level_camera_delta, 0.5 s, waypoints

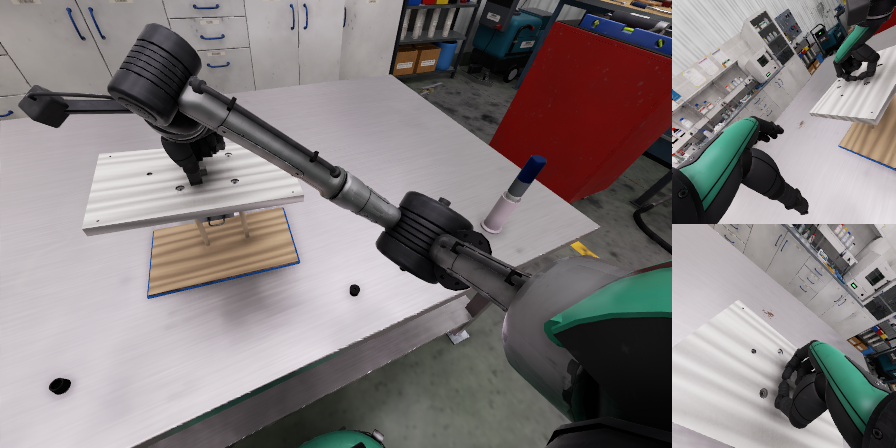R -198 306 364, 0 100 2, -35 -2 94, 0, tips 17 38 106, 19 56 108, 7 45 63, -10 43 56, -22 42 51. L -451 239 238, 6 94 34, -16 34 -93, 96, tips 15 12 123, 21 -106 124, 4 -106 125, -13 -107 122, -28 -104 102. Base. Head -26 39. Camera 491, 6 74 67, 100 -7 0

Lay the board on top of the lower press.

R500512498500500500500t502514491i504484487m500500502r500500500l500500501 L500499500 B500500501
